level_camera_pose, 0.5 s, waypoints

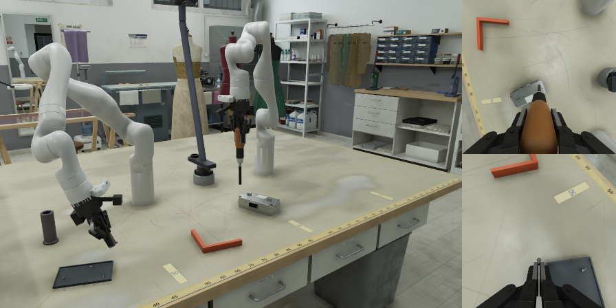R -359 529 979, 40 92 5, 11 0 -99, 2. L 34 311 1376, 1 100 -1, -46 2 89, 36. Camera 599, 0 27 96, 100 0 0
R410632495540592505511500401002 L509578594501600499454502589036

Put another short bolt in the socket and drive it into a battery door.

R430632517577558527532500405000 L509577594500600499454501589021
